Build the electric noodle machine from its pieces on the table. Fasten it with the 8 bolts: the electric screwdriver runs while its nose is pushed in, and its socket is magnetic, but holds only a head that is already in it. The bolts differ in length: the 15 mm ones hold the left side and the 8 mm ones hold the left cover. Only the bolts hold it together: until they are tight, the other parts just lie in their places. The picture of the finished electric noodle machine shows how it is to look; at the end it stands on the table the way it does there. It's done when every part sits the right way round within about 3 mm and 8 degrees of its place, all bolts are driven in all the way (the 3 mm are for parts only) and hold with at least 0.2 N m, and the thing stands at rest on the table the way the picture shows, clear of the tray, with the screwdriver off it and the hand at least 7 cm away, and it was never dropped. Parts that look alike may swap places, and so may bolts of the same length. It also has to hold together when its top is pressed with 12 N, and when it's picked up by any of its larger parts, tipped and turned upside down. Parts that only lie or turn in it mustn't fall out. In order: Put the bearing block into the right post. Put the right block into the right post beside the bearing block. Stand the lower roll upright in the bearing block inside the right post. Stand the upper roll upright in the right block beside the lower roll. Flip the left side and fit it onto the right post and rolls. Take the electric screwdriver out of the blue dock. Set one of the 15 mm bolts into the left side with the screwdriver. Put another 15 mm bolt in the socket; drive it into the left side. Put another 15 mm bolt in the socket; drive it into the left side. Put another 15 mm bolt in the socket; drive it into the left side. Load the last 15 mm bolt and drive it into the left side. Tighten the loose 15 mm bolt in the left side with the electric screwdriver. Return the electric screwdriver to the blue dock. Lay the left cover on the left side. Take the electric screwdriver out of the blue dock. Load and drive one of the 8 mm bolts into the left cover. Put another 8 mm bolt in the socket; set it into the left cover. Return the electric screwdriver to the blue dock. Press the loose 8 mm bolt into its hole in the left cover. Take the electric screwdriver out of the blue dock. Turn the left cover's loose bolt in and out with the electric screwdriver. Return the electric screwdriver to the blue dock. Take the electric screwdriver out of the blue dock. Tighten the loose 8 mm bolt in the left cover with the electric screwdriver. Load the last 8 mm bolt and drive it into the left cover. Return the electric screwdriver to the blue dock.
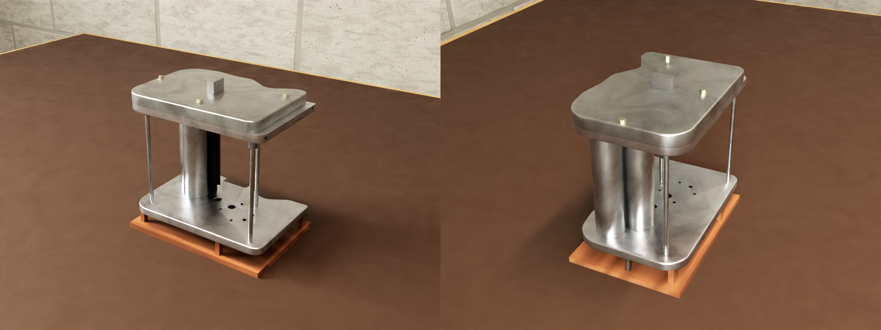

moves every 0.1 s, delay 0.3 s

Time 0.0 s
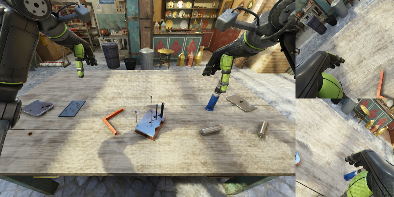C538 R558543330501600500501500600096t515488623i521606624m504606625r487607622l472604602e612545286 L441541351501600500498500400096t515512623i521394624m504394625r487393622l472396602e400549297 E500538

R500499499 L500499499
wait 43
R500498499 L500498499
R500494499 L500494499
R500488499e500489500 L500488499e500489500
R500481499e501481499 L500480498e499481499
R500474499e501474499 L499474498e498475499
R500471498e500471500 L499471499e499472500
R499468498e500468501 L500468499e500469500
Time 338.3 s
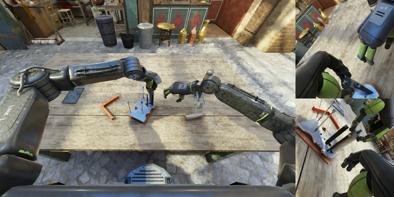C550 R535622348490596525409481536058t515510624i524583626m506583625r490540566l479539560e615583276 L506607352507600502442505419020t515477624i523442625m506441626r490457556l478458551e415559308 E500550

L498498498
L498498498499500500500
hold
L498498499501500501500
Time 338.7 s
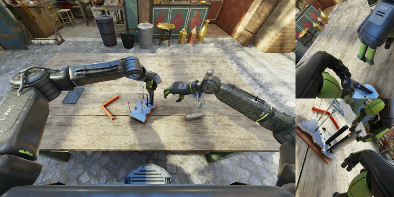C550 R535622348490596525409481536058t515510624i524583626m506583625r490540566l479539560e615583276 L506607352507600501442504419020t515477624i523442625m506441626r490457556l478458551e415559308 E500550

L499497498502500501500
L499497498502500501500i498512495
hold
L499497499500500500500
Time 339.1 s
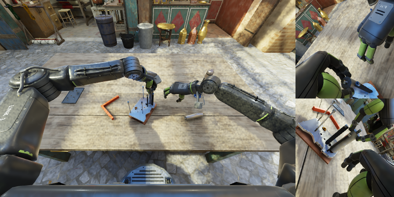C550 R535622348490596525409481536058t515510624i524583626m506583625r490540566l479539560e615583276 L505607352506600501442504419020t515477624i523442625m506441626r490457556l478458551e415559308 E500550

L499497499498500499500
L500497499
L500497500499500499500
L500497499501500499500
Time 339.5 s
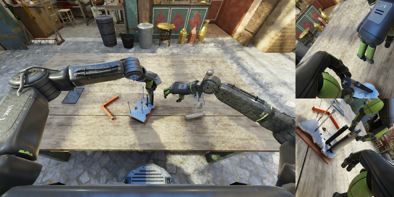C550 R535622348490596525409481536058t515510624i524583626m506583625r490540566l479539560e615583276 L505607352505600502442505419020t515477624i523442625m506441626r490457556l478458551e415559308 E500550

hold
L499498498500500500500
L499498499498500499500
hold
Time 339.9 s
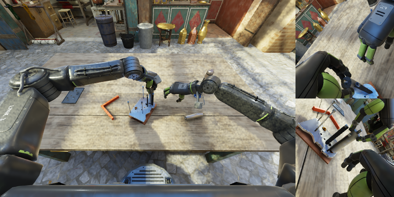C550 R535622348490596525409481536058t515510624i524583626m506583625r490540566l479539560e615583276 L505607352507600501442505419020t515477624i523442625m506441626r490457556l478458551e415559307 E500550

L500497499499500499500
hold
L500497499500500499500
L499497499500500500500
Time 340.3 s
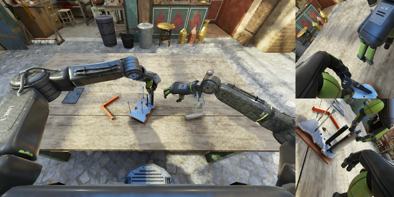C550 R535622348490596525409481536058t515510624i524583626m506583625r490540566l479539560e615583276 L506607352508600499442504418020t515477624i523442625m506441626r490457556l478458551e415560307 E500550

L497497498500500501500
L498497498500500502500
L499497498502500501500
hold
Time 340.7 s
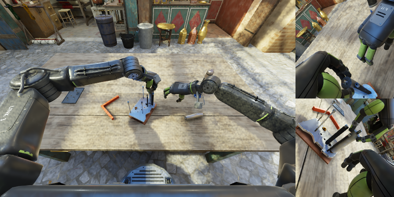C550 R535622348490596525409481536058t515510624i524583626m506583625r490540566l479539560e615583276 L505607352508600499442504418020t515477624i523442625m506441626r490457556l478458551e415560307 E500550

Lm499513493
hold
hold
Li498511496
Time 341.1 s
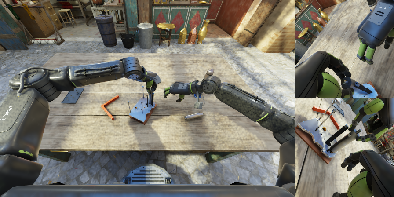C550 R535622348490596525409481536058t515510624i524583626m506583625r490540566l479539560e615583276 L505607352507600501442505419020t515477624i523442625m506441625r490457556l478458551e415560307 E500550

hold
Lt501475493
hold
hold
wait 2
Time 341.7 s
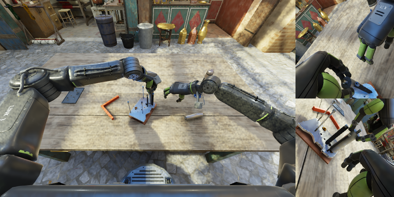C550 R535622348490596525409481536058t515510624i524583626m506583625r490540566l479539560e615583276 L505607352507600501442505419020t515477624i523442625m506441625r490457556l478458551e415560307 E500550

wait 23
Lt502474492
hold
hold
Li498512495
hold
hold
hold
hold
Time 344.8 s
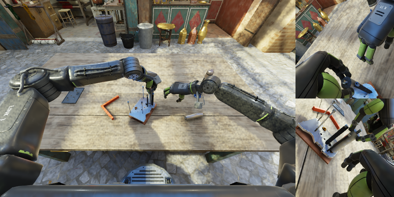C550 R535622348490596525409481536058t515510624i524583626m506583625r490540566l479539560e615583276 L505607352507600501442505419020t514477624i524443625m506441625r490457556l478458551e415560307 E500550

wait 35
L499496499
L499494499
L499492499
L499491499
L499490500
L497491502
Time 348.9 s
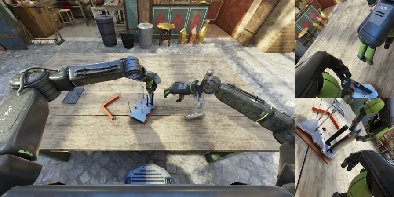C550 R535622348490596525409481536058t515510624i524583626m506583625r490540566l479539560e615583276 L505607352507600501442505419020t514477624i524443625m506441625r490457556l478458551e415559307 E500550

L495492505m500512494
L492493506501502500500
L490493505501505500500
L489495503500509500500
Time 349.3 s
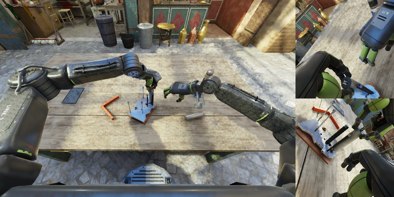C550 R535622348490596525409481536058t515510624i524583626m506583625r490540566l479539560e615583276 L505604353507600501442505419020t514477624i524443625m506441625r490457556l478458551e415558307 E500550

L489496501500512500500e490498496
Re499500500 L489497499500515500500
L489497497500517500500t503474492
L490495497500518499500
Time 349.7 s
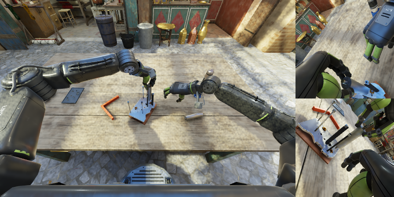C550 R535622348490596525409481536058t515510624i524583626m506583625r490540566l479539560e615583276 L502602355507600501436505423020t514477624i524443625m506441625r490457556l478458551e412558306 E500550

L490500495499519500500
L491496495500518500500
L490496494500517500500
L488496491500514500500
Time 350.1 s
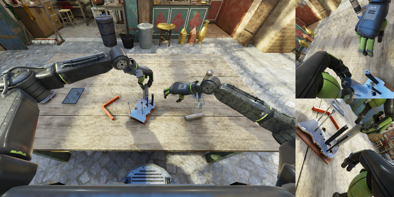C550 R535623348490596525409481536058t515510624i524583626m506583625r490540566l479539560e615583276 L497603355507600499420505440020t515477624i524443625m506441625r490457556l478458551e408558304 E500550

L487497489500510500500
L485498485500506500500
L484497482500503500500
L484497481
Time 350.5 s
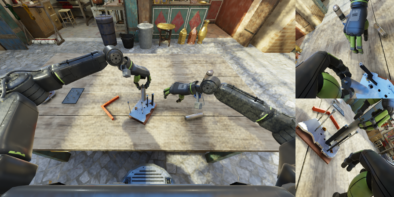C550 R535623348490596525409481536058t515510624i524583626m506583625r490540566l479539560e615583276 L493602352506600497408505462020t515477624i524443625m506441625r490457556l478458551e405560303 E500550

L485499481
L487500484
L490501488
L494500492
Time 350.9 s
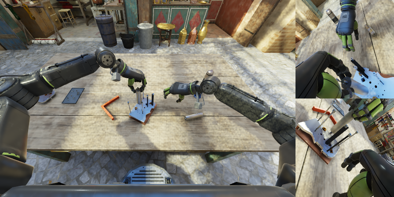C550 R536619347490596525409481536058t515510624i524583626m506583625r490540566l479539560e616579275 L488598345506600497406505467020t515477624i524443625m506441625r490457556l478458551e400557298 E500550

L497500496
hold
L500498499
hold
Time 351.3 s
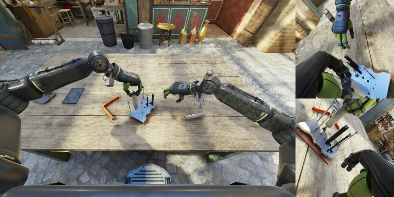C550 R536619348490596525409481536058t515510624i524583626m506583625r490540566l479539560e616579275 L484600340506600497406505467020t515477624i524443625m506441625r490457556l478458551e395558294 E500550

hold
hold
hold
hold
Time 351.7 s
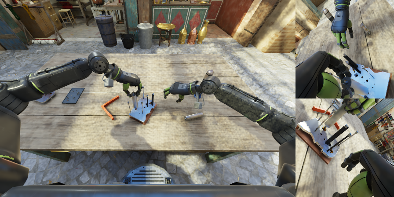C550 R536619348490596525409481536058t515510624i524583626m506583625r490540566l479539560e616579275 L484600340506600497406505467020t515477624i524443625m506441625r490457556l478458551e395558294 E500550

hold
hold
hold
hold
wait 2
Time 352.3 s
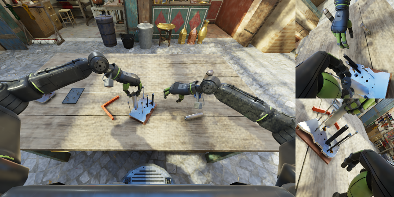C550 R536619348490596525409481536058t515510624i524583626m506583625r490540566l479539560e616579275 L484600340506600497406505467020t515477624i524443625m506441625r490457556l478458551e395558294 E500550

hold
hold
hold
hold
hold
hold
hold
hold
hold
hold
hold
hold
hold
hold
hold
hold
hold
hold
hold
hold
hold
hold
Lt503474492
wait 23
Lt502474492
hold
hold
hold
hold
Li497511496
hold
hold
hold
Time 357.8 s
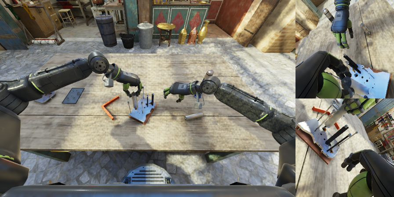C550 R536619348490596525409481536058t515510624i524583626m506583625r490540566l479539560e616579275 L484600340506600497406505467020t515477624i524443625m506441625r490457556l478458551e395558294 E500550

hold
hold
hold
hold
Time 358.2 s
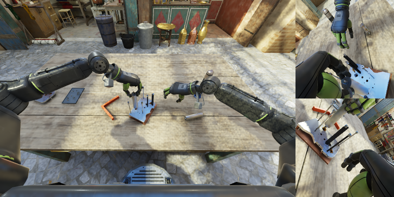C550 R536619348490596525409481536058t515510624i524583626m506583625r490540566l479539560e616579275 L484600340506600497406505467020t515477624i523442626m506441625r490457556l478458551e395558294 E500550

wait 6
Lt501474492
hold
hold
hold
